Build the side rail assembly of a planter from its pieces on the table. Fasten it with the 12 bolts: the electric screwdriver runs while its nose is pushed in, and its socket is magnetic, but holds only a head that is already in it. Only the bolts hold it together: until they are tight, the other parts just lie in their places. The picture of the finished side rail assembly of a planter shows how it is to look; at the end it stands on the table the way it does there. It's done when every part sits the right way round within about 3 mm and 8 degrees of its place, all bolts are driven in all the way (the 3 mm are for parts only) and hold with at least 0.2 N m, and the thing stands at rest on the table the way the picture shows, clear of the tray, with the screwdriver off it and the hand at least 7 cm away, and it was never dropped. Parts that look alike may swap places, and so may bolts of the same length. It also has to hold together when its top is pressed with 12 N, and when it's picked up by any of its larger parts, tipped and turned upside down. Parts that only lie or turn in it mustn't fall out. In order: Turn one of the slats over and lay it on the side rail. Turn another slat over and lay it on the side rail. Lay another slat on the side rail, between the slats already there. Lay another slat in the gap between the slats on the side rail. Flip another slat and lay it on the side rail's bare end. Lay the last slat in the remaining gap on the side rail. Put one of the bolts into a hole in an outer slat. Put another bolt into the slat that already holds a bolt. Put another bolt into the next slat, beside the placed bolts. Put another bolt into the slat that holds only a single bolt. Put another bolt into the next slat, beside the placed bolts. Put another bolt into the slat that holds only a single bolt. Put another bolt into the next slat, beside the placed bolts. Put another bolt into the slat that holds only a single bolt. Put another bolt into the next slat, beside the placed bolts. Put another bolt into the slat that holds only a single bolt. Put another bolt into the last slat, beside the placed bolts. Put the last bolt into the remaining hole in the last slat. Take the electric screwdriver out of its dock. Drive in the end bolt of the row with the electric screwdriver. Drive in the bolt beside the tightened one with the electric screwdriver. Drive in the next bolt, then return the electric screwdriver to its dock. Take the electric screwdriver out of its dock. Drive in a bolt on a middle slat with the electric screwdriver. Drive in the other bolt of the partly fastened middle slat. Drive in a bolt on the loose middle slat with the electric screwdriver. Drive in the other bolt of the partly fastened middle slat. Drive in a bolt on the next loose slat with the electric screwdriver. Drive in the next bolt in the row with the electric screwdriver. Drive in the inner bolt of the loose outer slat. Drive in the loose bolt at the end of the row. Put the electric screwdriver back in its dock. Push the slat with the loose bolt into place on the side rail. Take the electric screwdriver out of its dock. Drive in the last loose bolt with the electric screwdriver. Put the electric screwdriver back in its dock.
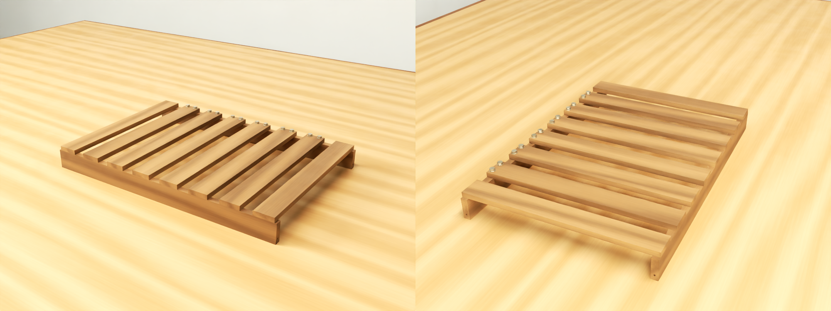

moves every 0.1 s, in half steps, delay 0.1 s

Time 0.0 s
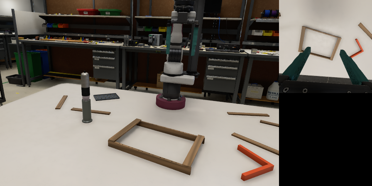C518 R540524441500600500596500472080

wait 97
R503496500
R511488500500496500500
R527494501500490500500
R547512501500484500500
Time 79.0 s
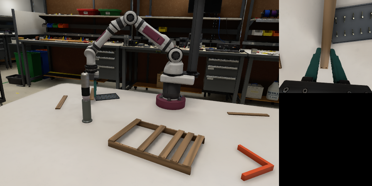C518 R439599526499600501599501513024

R558496417500512497500
R557496419500512497500
R554494419497512497500
R554492416497514497500
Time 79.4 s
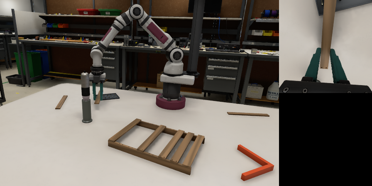C518 R451598508499600501600501503024

R555492411499514499500
R557492413499512499500
R557496416497512497500
R558500417497512497500
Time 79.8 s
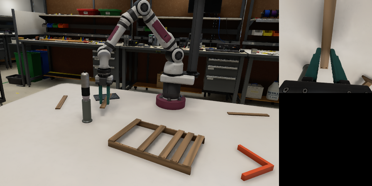C518 R463596490499600501600501493024

R561500414499512499500
R561500411499514499500
R562500416497514497500
R561500417497512497500
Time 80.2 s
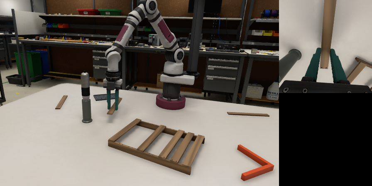C518 R476596471499600501599501483024

R560500416499512499500
R560500416499512499500
R560498418496512499500
R562498418497512497500
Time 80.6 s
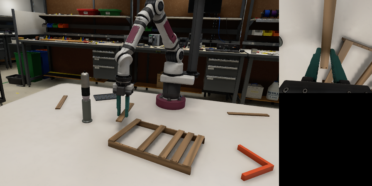C518 R489596453499600501597501474024

R562500416497512497500
R558500414497514497500
R558502414499514499500
R559506413499512499500
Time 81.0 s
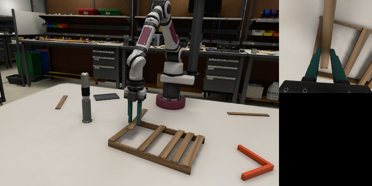C518 R503595435500600501594501465024

R559508413496512499500
R557508419496512499500
R550510429499510499500
R542512440499508499500
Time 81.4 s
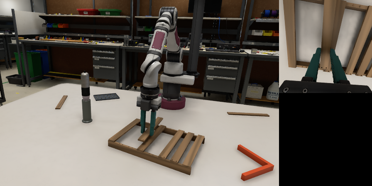C518 R516597415500600501590501456024

R532514453496508499500
R522516466
R511516480499502499500
R504510493
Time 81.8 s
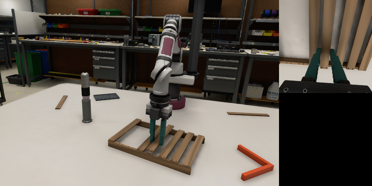C518 R521601408500600500588500452024

R501506499
hold
hold
hold
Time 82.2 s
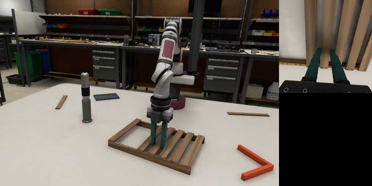C518 R521601408500600500588500452024

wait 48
R500500500500500500507
hold
hold
hold
R500492500
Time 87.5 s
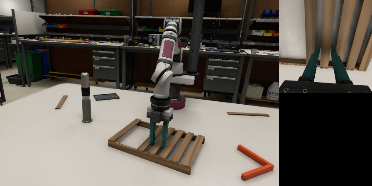C518 R521601408500600500588500452031

R501476499
R499458499500500500525
R492436500500502500500
R476422502500504500500
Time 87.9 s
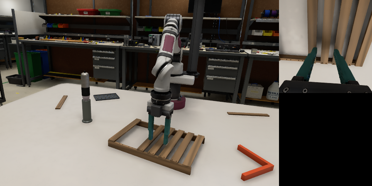C518 R521592408500600500588500452056

R451420505497508500500
R431426508496510501500
R417442511496512501500
R408456514496514501500
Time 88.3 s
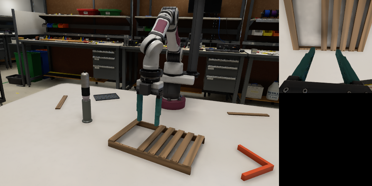C518 R507576409500600496584498446056

R401466516497516503500
R400472517496516504500
R404480521496516504500
R406482528496516504500
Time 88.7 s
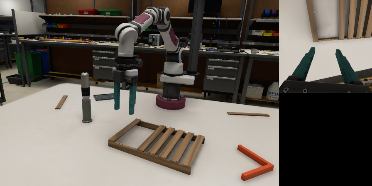C518 R483569414498600493576497435056

R403482534496516504500
R402484538496516504500
R404492541494514506500
R407496547494514506500
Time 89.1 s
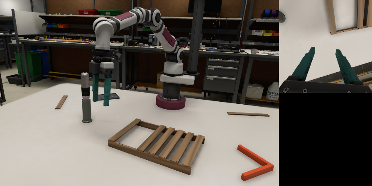C518 R464567422495599490569496428056

R407496555497516506500
R410496561497516506500
R413494561497514506500
R415496562497514506500
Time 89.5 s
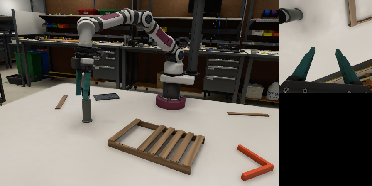C518 R444565435491599488560496420056

R416498566497516506500
R418500571499516507500
R422502572499514507500
R423506576499514507500
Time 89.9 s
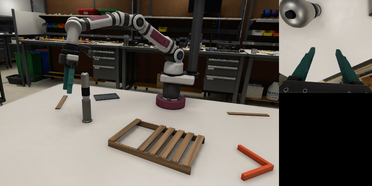C518 R426565450485598487551496414056

R429512579499514507500
R433516580499514507500
R438516579499514507500
R440514582499514507500
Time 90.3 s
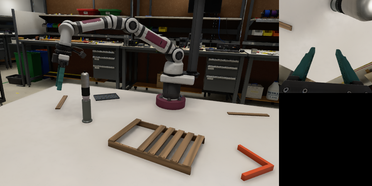C518 R410569470479597487541497409056

R446514587500514506500
R449516593500514506500
R452522593500514506500
R455526590502514507500
